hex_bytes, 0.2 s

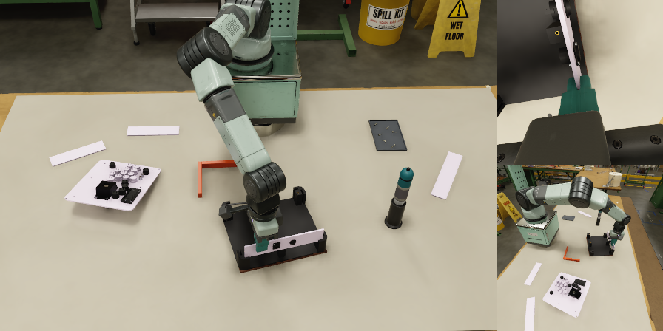R 28 1083 826, -2 100 -1, 27 0 -96, 3. Camera 1168, 0 70 72, 100 0 0

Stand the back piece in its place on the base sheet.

8017FC806800800800FFF
